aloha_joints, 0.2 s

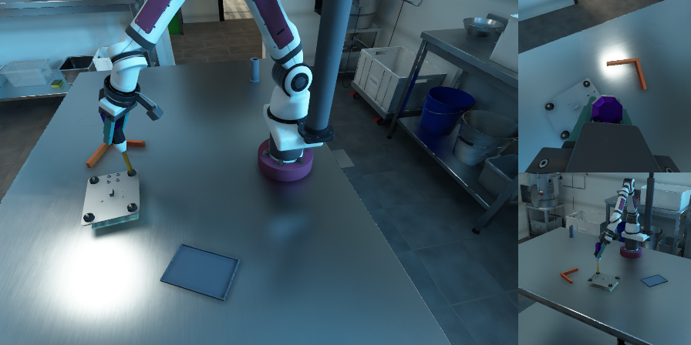R joints -10 22 113 -52 33 70, 457 -4 170, 43 -27 -86, -54 -84 0, 33. Camera 218 646 588, -15 -72 -68, -98 20 0
[-0.171, 0.384, 1.973, -0.915, 0.583, 1.218, 0.41]

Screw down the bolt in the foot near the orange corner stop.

[-0.170, 0.391, 1.973, -0.917, 0.578, 1.225, 0.29]
